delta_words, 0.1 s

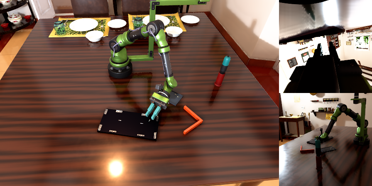R 56 816 660, -54 34 -77, 82 0 -58, 25. Camera 865, 0 70 71, 100 0 0

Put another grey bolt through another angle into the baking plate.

R down 3 tipaway 0
